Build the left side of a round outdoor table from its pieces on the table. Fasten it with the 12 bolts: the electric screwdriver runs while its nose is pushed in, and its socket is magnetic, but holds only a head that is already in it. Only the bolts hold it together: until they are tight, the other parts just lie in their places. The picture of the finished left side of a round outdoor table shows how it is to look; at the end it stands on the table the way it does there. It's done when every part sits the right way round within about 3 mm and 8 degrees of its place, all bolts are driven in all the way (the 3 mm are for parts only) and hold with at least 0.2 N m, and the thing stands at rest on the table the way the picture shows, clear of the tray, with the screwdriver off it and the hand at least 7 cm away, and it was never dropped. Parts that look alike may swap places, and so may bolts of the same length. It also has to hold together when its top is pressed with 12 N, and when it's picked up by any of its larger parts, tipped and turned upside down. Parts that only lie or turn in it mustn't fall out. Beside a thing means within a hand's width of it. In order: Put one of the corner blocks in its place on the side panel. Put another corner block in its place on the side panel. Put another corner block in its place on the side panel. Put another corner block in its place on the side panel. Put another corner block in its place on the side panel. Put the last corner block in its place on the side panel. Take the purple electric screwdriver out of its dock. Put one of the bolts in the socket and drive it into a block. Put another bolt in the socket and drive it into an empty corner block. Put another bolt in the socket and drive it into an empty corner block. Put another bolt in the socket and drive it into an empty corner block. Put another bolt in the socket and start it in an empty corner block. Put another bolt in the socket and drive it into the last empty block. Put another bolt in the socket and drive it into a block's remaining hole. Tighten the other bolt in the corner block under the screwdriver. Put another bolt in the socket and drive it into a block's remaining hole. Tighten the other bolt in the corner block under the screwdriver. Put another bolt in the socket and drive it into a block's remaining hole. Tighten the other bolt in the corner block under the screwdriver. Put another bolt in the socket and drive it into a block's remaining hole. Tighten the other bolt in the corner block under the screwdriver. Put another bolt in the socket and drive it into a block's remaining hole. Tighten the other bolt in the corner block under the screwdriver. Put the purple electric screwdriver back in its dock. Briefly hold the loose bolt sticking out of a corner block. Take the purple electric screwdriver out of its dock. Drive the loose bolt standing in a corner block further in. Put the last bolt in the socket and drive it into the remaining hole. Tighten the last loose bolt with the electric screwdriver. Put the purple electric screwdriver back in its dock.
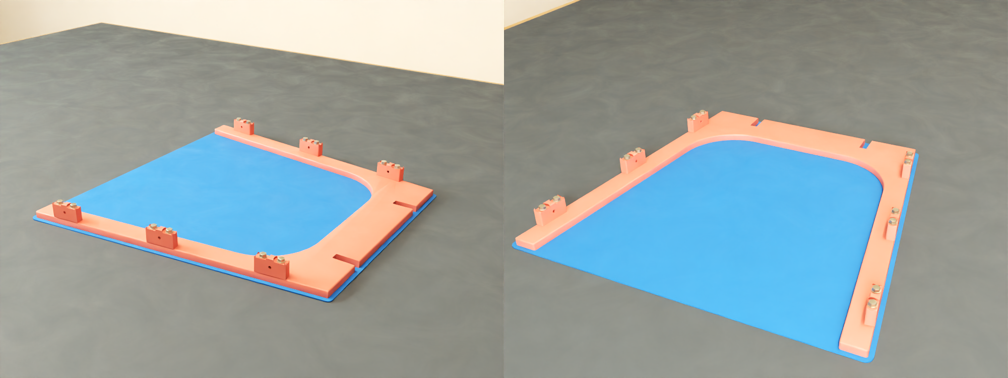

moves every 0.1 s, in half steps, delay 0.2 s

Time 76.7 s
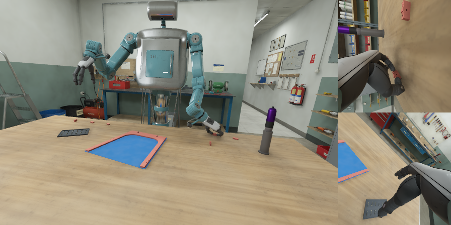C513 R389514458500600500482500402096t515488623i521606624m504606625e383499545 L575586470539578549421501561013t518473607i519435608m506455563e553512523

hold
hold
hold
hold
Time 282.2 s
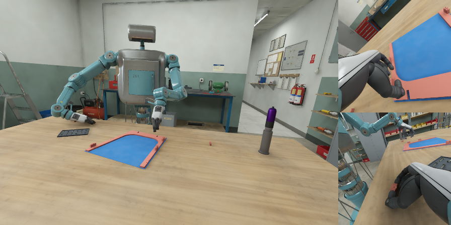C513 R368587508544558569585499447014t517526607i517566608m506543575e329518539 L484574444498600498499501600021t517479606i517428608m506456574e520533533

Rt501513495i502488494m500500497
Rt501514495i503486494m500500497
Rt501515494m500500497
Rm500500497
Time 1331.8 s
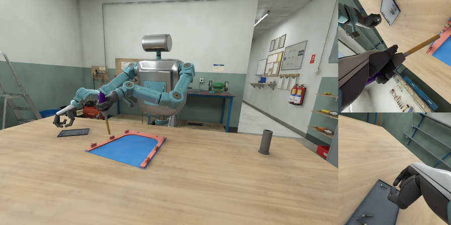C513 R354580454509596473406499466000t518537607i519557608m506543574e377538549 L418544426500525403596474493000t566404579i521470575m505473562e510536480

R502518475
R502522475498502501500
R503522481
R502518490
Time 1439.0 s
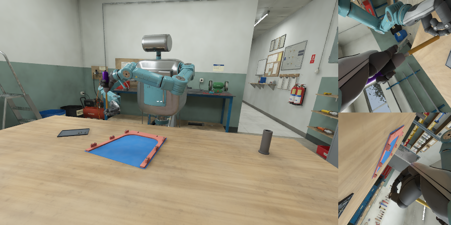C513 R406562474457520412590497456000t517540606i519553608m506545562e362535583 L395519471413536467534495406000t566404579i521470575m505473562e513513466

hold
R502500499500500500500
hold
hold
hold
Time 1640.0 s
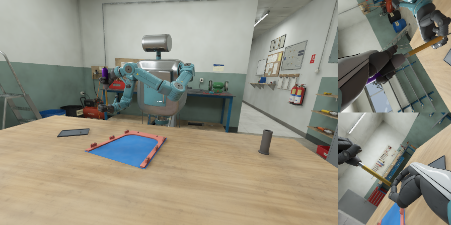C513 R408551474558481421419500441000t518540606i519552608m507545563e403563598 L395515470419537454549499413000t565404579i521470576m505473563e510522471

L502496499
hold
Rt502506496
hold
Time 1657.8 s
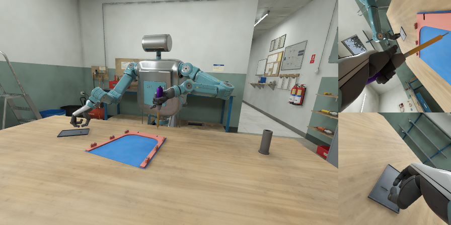C513 R374580459501600492404499473000t518537606i519558608m507543574e395546543 L483536436461535415591502459000t565404579i521470576m505473563e590519493

L533514475501502497500
L532512473501502497500
L525512478
L518512486
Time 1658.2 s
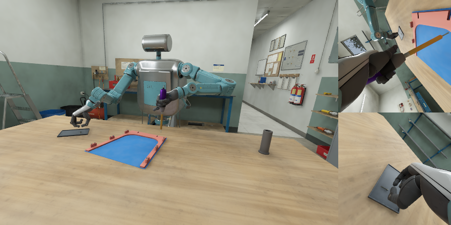C513 R374580459501600492404499473000t518537606i519558608m507543574e395546543 L489538432461535415591500458000t565404579i521470576m505473563e593511493

L512510492
L505506498
hold
hold
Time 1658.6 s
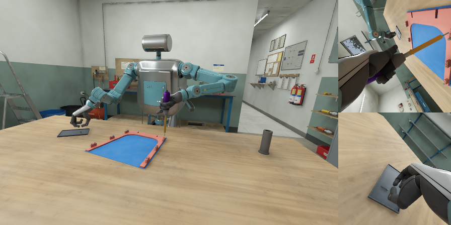C513 R374580459501600492404499473000t518537606i519558608m507543574e395546543 L492541429461535415591500458000t565404579i521470576m505473563e594508493

hold
hold
hold
hold
hold
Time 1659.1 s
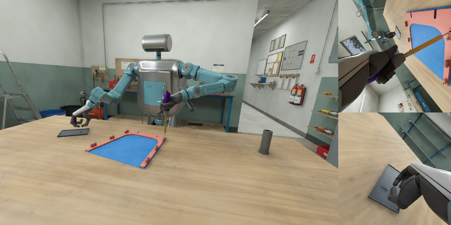C513 R374580459501600492404499473000t518537606i519558608m507543574e395546543 L492541428461535415591500458000t565404579i521470576m505473563e594508493

hold
hold
hold
hold
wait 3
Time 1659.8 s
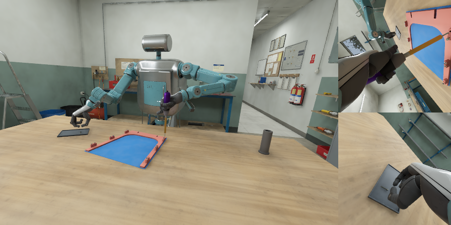C513 R374580459501600492404499473000t518537606i519558608m507543574e395546543 L492541428461535415591500458000t565404579i521470576m505473563e594508493

hold
hold
hold
hold
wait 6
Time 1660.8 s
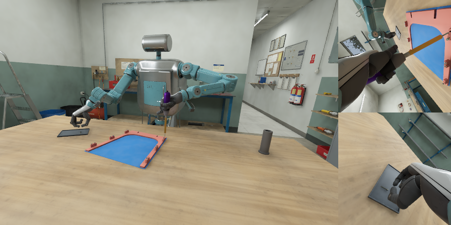C513 R374580459501600492404499473000t518537606i519558608m507543574e395546543 L492541428461535415591500458000t565404579i521470576m505473563e594508493

hold
hold
hold
hold
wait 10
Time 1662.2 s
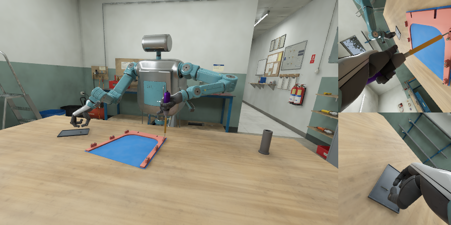C513 R374580459501600492404499473000t518537606i519558608m507543574e395546543 L492541428461535415591500458000t565404579i521470576m505473563e594508493

hold
hold
hold
hold
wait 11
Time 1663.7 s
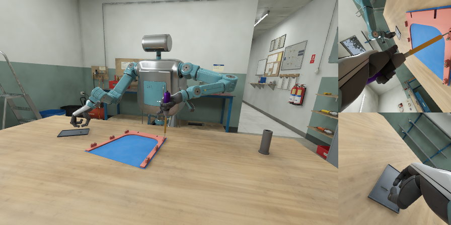C513 R374580459501600492404499473000t518537606i519558608m507543574e395546543 L492541428461535415591500458000t565404579i521470576m505473563e594508493

hold
hold
hold
hold
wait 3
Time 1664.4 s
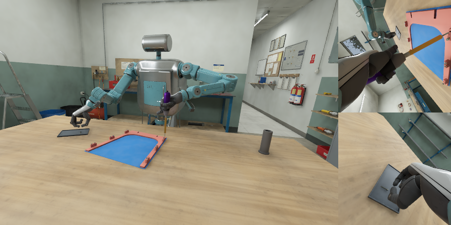C513 R374580459501600492404499473000t518537606i519558608m507543574e395546543 L492541429461535415591500458000t565404579i521470576m505473563e594508493

hold
hold
hold
hold
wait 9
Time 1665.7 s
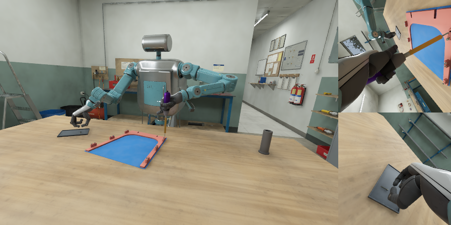C513 R374580459501600492404499473000t518537606i519558608m507543574e395546543 L492541428461535415591500458000t565404579i521470576m505473563e594508493

hold
hold
hold
hold
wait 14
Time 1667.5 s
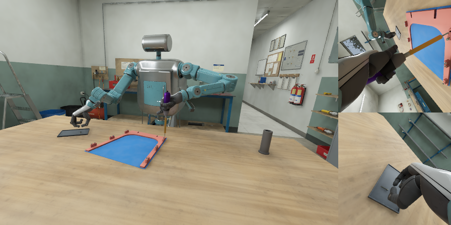C513 R374580459501600492404499473000t518537606i519558608m507543574e395546543 L492541428461535415591500458000t565404579i521470576m505473563e594508493

hold
hold
hold
hold
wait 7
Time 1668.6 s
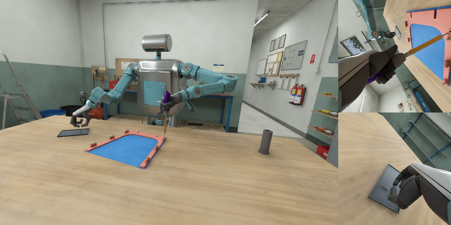C513 R374580459501600492404499473000t518537606i519558608m507543574e395546543 L492541428461535415591500458000t565404579i521470576m505473563e594508493

hold
hold
L503498501
L504496500
L508496499
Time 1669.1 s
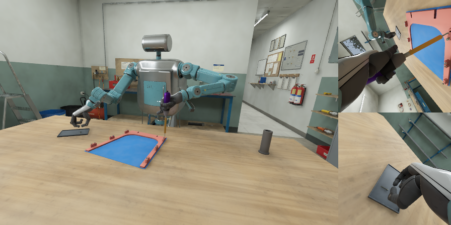C513 R374580459501600492404499473000t518537606i519558608m507543574e395546543 L493541428461535415591500458000t565404579i521470576m505473563e594508493

L509498496
L508502494499500498500
L505506498
L504508498
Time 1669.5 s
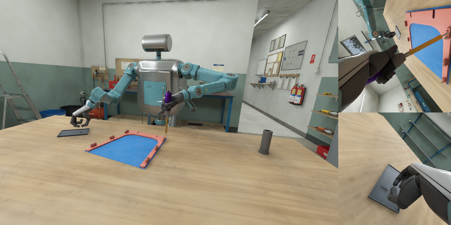C513 R374580459501600492404499473000t518537606i519558608m507543574e395546543 L494541427461535415591499458000t565404579i521470576m505473563e594505493

L502510499
L500512500
L499512503
L499508503
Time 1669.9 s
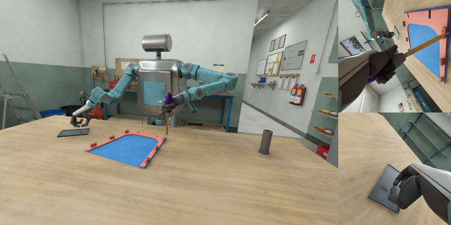C513 R374580459501600492404499473000t518537606i519558608m507543574e395546543 L495543427461534414591499458000t565404579i521470576m505473563e594505493

L497506503
hold
L496500502
L495498502
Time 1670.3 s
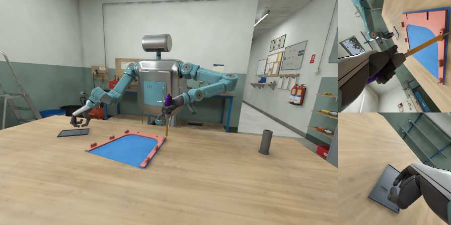C513 R374580459501600492404499473000t518537606i519558608m507543574e395546543 L494545428461534415591499458000t565404579i521470576m505473563e594507493

hold
L497500503
L496498502
hold
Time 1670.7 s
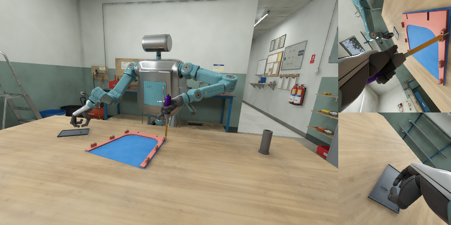C513 R374580459501600492404499473000t518537606i519558608m507543574e395546543 L494545428461534414591499458000t565404579i521470576m505473563e594508493

L496498502
L496498502
L496498502
L496498502
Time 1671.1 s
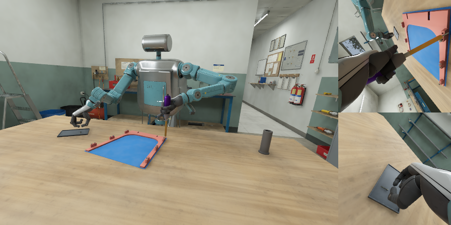C513 R374580459501600492404499473000t518537606i519558608m507543574e395546543 L493545428461534415591499458000t565404579i521470576m505473563e593509493

hold
L497500503
hold
L498498501
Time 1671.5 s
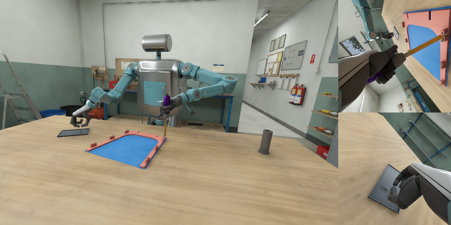C513 R374580459501600492404499473000t518537606i519558608m507543574e395546543 L492545428461534414591499458000t565404579i521470576m505473563e593510493

hold
hold
hold
hold
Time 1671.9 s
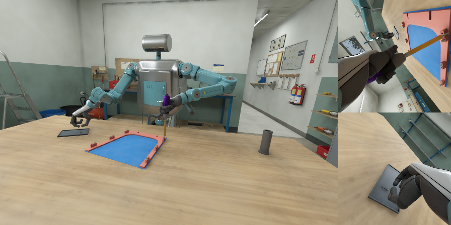C513 R374580459501600492404499473000t518537606i519558608m507543574e395546543 L492545428461534415591499458000t565404579i521470576m505473563e593511493

hold
hold
hold
hold
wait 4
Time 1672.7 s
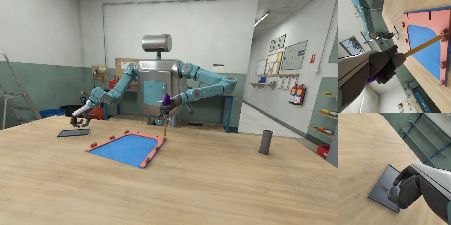C513 R374580459501600492404499473000t518537606i519558608m507543574e395546543 L492545428461534415591499458000t564404579i521470576m505473563e593511493

hold
hold
hold
hold
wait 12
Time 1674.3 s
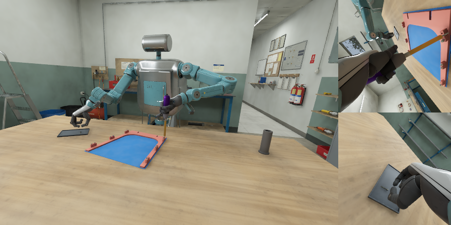C513 R374580459501600492404499473000t518537606i519558608m507543574e395546543 L492545428461534415591499458000t564404579i521470576m505473563e593511493

hold
hold
hold
hold
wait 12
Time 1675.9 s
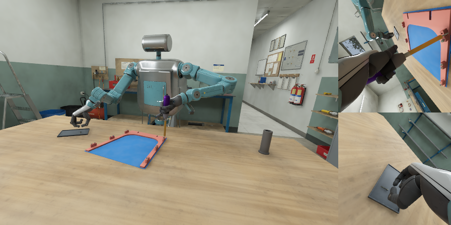C513 R374580459501600492404499473000t518537606i519558608m507543574e395546543 L492545428461534414591499458000t564404579i521470576m505473563e593511493

hold
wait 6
L503498501
hold
L504498500
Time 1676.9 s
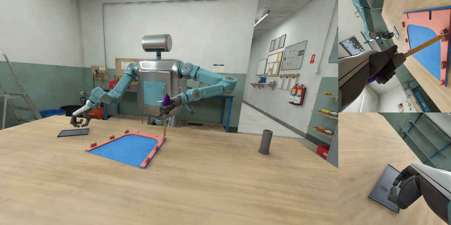C513 R374580459501600492404499473000t518537606i519558608m507543574e395546543 L492545428461534415591499458000t564404579i521470576m505473563e593510493

L506496499
L506492499
L504488500
L503482501
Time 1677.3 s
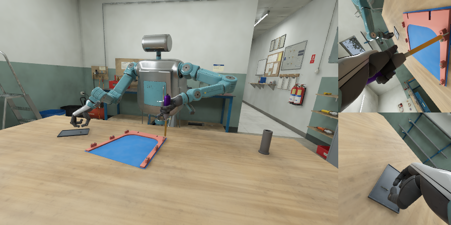C513 R374580459501600492404499473000t518537606i519558608m507543574e395546543 L493544428461535415591499458000t564404579i521470576m505473563e594508493

L501480502
L501480502
L500482500
L500488500
